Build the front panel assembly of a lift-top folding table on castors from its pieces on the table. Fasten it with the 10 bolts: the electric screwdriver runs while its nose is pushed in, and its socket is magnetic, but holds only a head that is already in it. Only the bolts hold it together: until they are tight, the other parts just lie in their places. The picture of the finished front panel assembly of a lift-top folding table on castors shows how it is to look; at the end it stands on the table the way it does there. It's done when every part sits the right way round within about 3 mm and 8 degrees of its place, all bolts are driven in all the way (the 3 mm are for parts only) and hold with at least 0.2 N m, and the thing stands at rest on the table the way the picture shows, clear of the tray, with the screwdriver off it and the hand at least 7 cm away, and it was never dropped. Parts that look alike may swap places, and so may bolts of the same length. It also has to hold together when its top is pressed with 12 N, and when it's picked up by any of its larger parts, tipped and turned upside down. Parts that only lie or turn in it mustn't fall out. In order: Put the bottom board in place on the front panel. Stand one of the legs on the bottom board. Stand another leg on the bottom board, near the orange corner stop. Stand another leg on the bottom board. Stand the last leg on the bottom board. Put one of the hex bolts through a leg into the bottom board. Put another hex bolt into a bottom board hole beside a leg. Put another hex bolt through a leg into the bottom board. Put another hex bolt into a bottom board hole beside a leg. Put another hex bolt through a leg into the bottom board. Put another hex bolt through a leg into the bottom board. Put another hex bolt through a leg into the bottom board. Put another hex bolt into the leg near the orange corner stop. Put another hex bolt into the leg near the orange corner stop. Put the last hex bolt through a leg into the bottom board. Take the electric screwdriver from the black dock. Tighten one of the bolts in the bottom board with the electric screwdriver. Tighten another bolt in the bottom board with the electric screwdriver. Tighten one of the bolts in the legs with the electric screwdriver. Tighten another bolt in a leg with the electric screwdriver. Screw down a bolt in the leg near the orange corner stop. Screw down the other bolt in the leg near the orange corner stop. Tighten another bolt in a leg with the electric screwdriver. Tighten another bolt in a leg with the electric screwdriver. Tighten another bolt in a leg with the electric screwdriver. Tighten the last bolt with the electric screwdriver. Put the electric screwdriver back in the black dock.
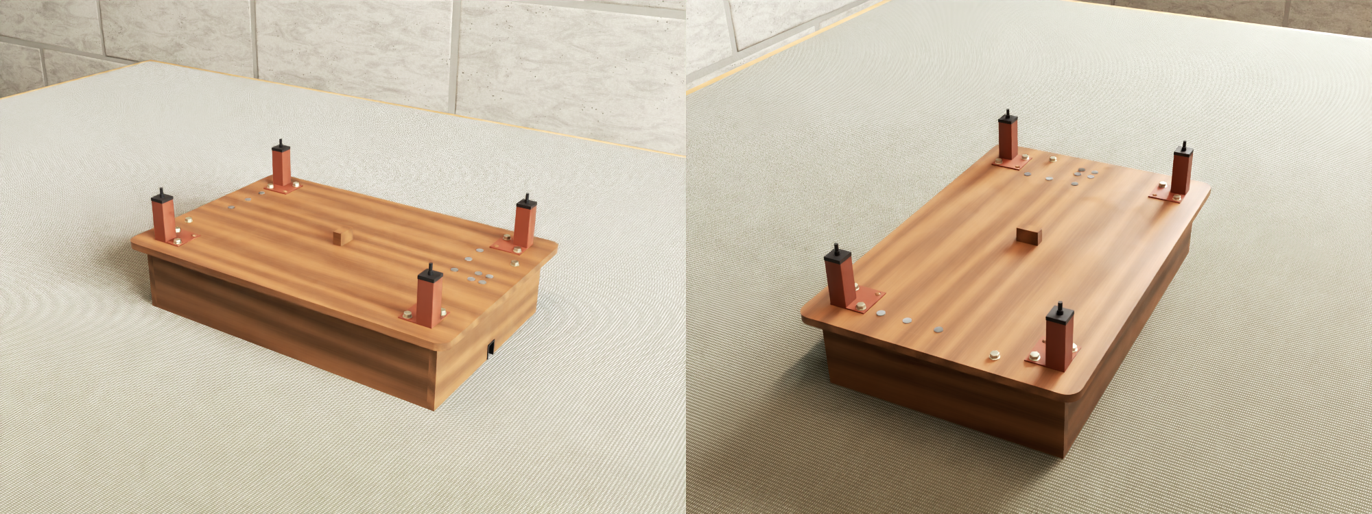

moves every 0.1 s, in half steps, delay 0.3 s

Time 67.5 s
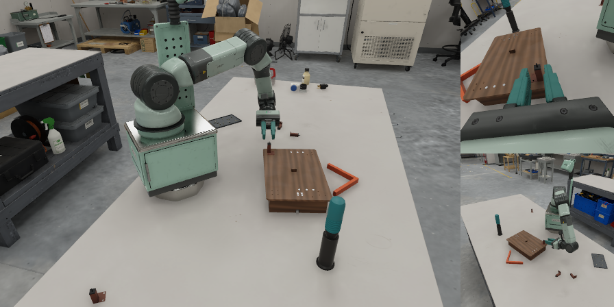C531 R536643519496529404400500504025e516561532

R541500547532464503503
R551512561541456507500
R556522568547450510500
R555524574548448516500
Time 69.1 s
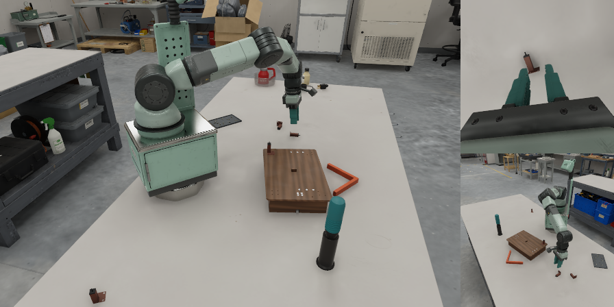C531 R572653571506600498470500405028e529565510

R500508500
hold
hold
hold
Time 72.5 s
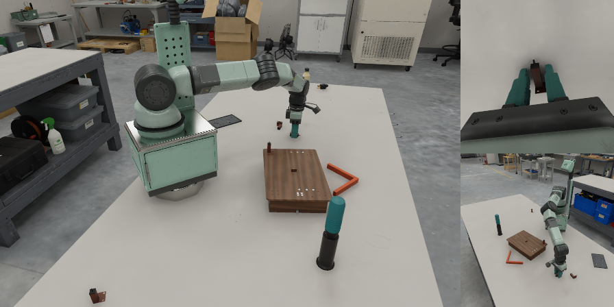C531 R573672573500600500476500403028e528579514

hold
hold
hold
hold
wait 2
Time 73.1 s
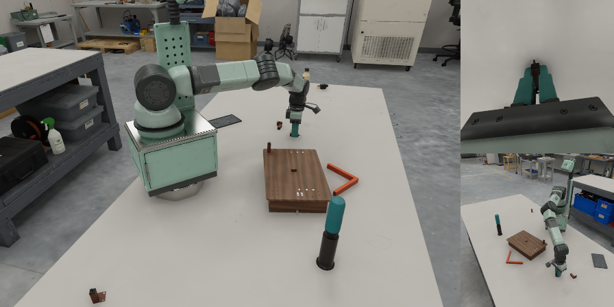C531 R573672573500600500476500403012e528579514

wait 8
R500496500
R498482500
R497464495e507474483
R490450486
R476452474
R457474454
R438500435
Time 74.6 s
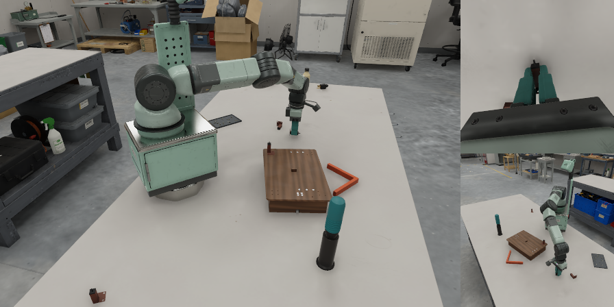C531 R572666573501600500476500403012e529572511

R431510428
R433508428e503452442
R438506435
R446510445
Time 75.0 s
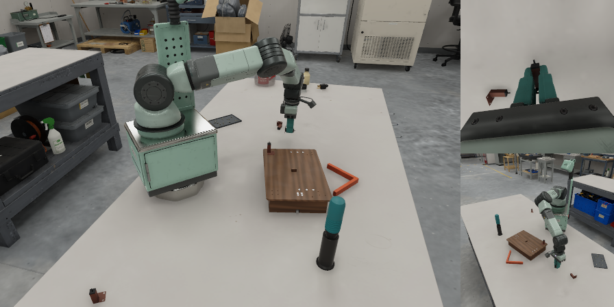C531 R561662561501600500476501403012e531558498

R462520461
R476530476
R486534488
R496526497
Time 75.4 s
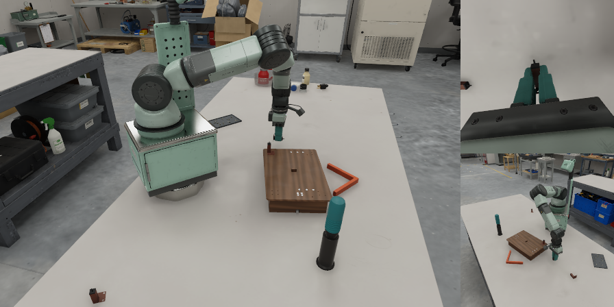C531 R549664549501600501476501403012e531552490

R500514498
hold
hold
hold
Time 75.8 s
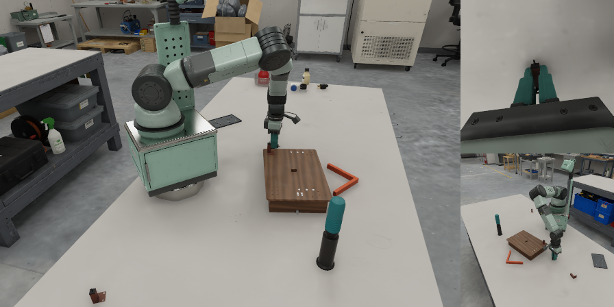C531 R546671546500600500476500403012e531554490

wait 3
R502502502
R502506502
R500506500
R500504500
R500500500
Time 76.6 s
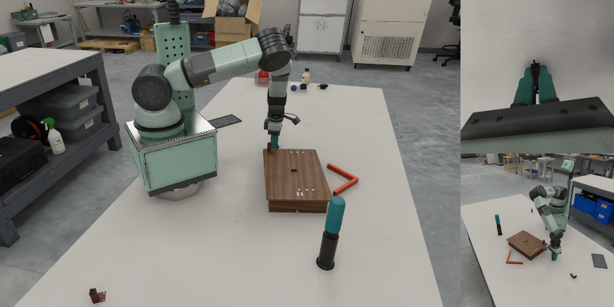C531 R546671546501600500476500403012e531555491

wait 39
R500500500500500500516
hold
hold
hold
R500496500
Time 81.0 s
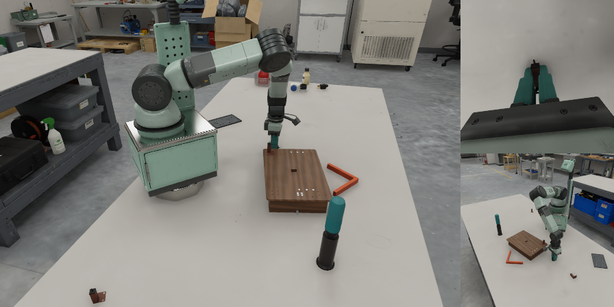C531 R546672546501600500476500403015e531555491

R500482500
R502466500502500502500
R504456499502500512500
R507458497504500523500
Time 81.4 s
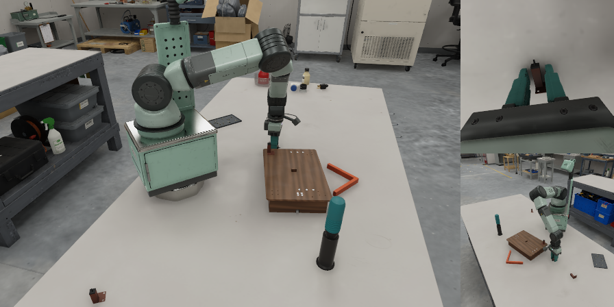C531 R546671546501600500476500403028e531553490

R511474498508500538500
R512494498511500546500
R513502496512500549500
R513500496512500549500
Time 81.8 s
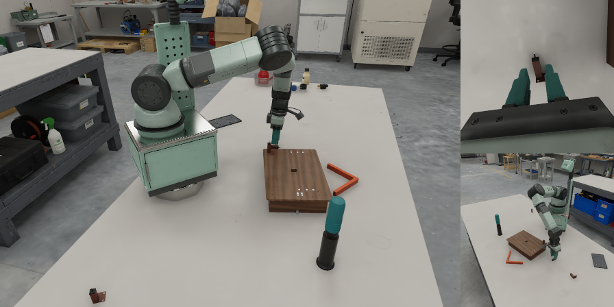C531 R547662546488599503476500403028e532556482

R513498496513500547500
R511500498510500540500
R511500498507500534500
R509500497506500527500
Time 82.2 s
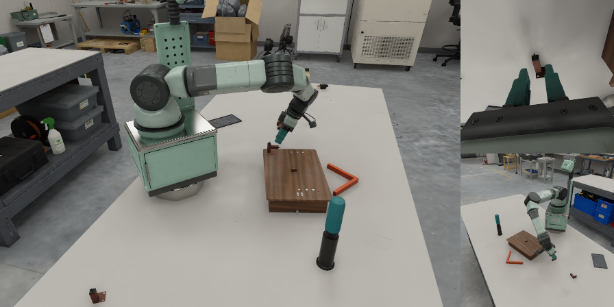C531 R550662545453587512476500403028e535575479

R507500497505500521500
R504500499504500515500
hold
hold
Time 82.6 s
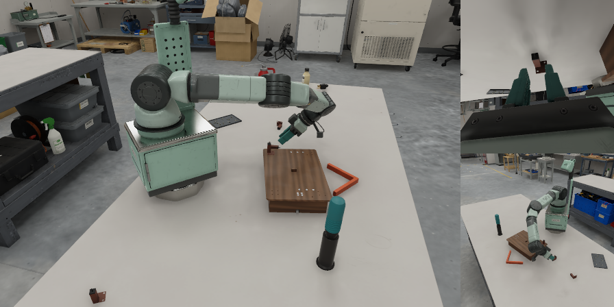C531 R552661544434573517475500403028e534587486

hold
hold
hold
hold
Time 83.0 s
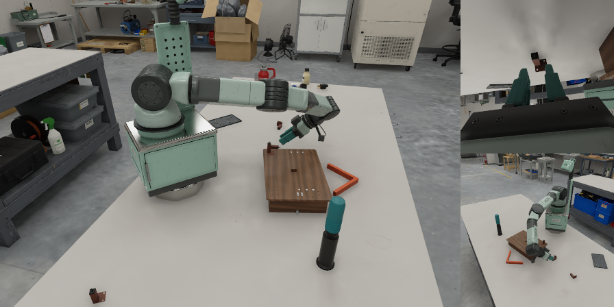C531 R553661544430570518476500403028e534589488

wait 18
R491510503
R481522507
R474528508
R472526508
R477522506
R481520505
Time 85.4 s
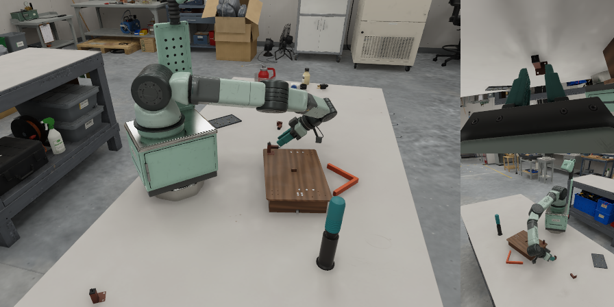C531 R549665545430569518476500403028e534590487

R488512502
hold
R500500500
R500500500500500500480
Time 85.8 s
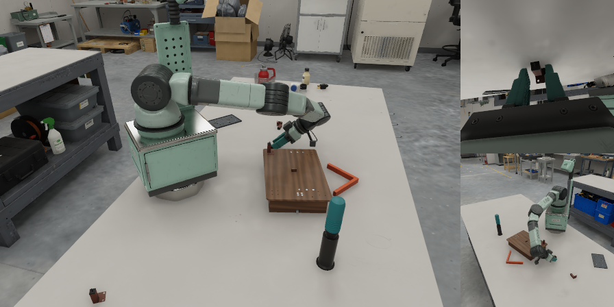C531 R545669546430569518476500403028e533592485

hold
hold
hold
hold
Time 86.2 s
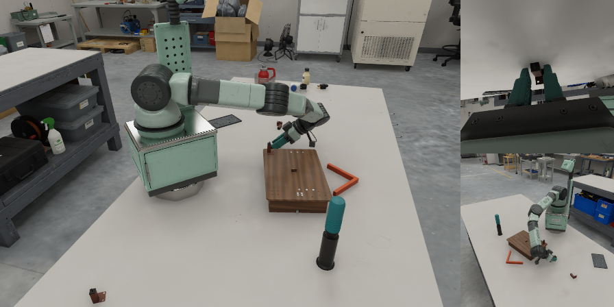C531 R545669546430570518476500403017e533591485

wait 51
R500490500
R502474500500500498500
R505452495499500494500
R508434487496498487500
R518434477494496473500e505416456
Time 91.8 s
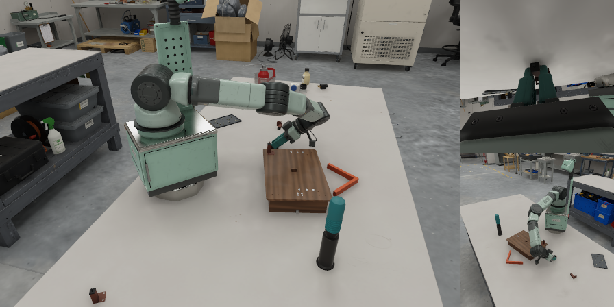C531 R545668546430570518476500403012e534591485

R528444464491494458500
R533460457490494452500
R536476455490494448500
R536484453490494448500
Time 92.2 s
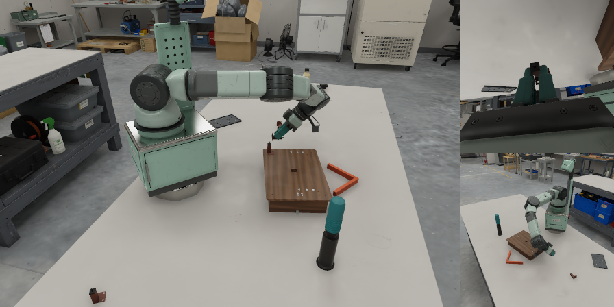C531 R549653541447584512478501402012e535571475

R538486453491494446500
R540486454491494446500
R540482456491492446500e468418497
R540478456493492446500
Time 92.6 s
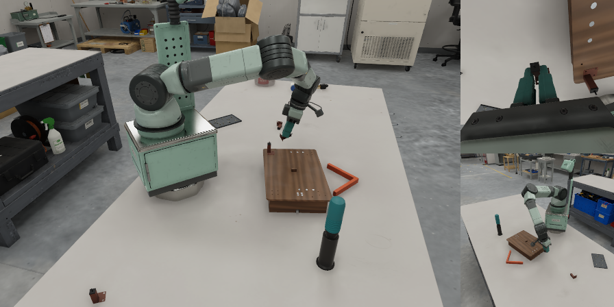C531 R557649531483599504483501401012e530550469

R538476455493494446500
R537476457495494446500
R537476457495494446500e473456514
R535480459494494448500
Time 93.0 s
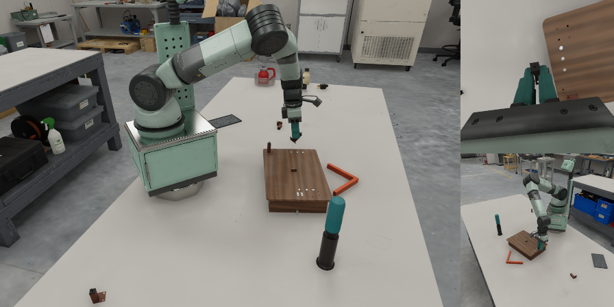C531 R565645521524597497489500401012e523532470

R532488465496494453500
R527506474498494461500
R517530483500496474500
R510540491501498484500
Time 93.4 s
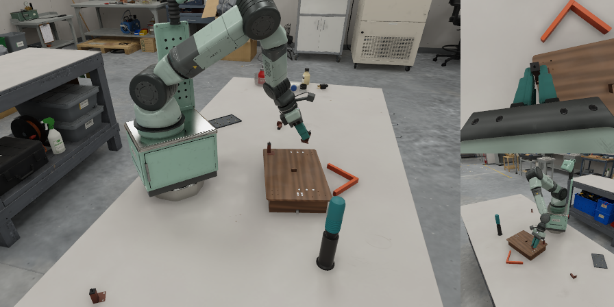C531 R573641512559581496494499400012e520527470

R505532497
R502520498
R500510500
R500506500
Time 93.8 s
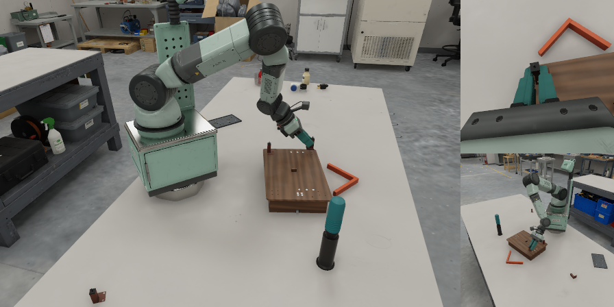C531 R575647509569572497496500400012e525537467

R500504500
hold
hold
hold
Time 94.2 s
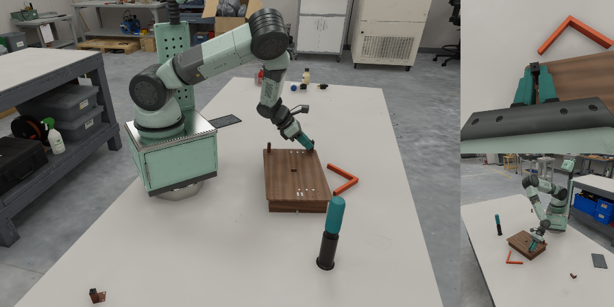C531 R575649509569572497496500400012e526539467

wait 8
R500502500
R500504500
R500506500
R500506500
R500506502
R500504502
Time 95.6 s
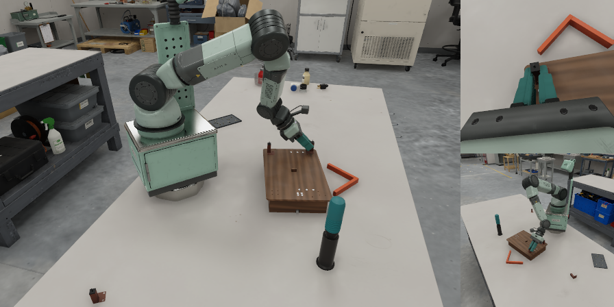C531 R575650509569572497495500400012e526540467

R500504500
hold
R500502500
hold
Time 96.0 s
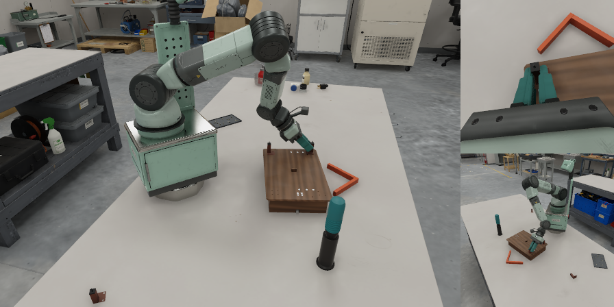C531 R575651510569572497496500400012e527541467

R500502502
R498502502
hold
R498500498
hold
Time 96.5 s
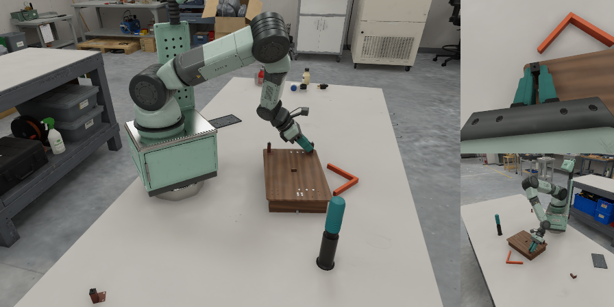C531 R575652510569572497496500400012e527541468

hold
R501502496
hold
R502502498
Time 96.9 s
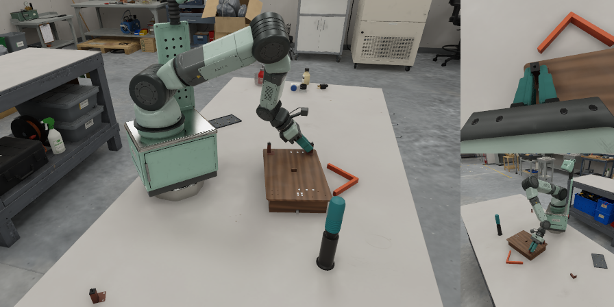C531 R575651510570572497496500400012e527541467

R502502500
hold
hold
R500502500
hold
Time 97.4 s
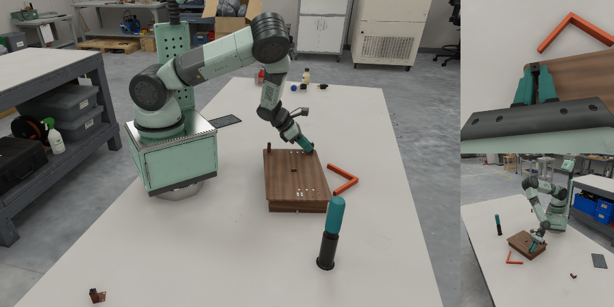C531 R575652510570572497496500400012e527541467

hold
R500500498
hold
hold
hold
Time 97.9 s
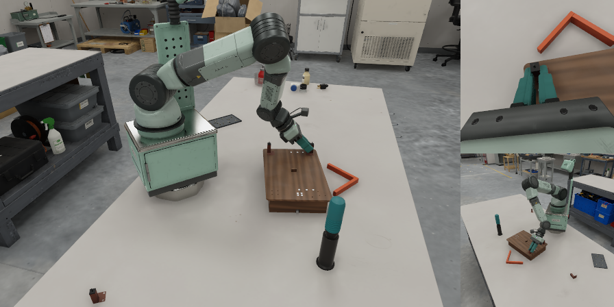C531 R575652510569572497496500400012e527541467

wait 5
R500500500500500500514
R500500500500500500513
hold
hold
R496494499
R492482501
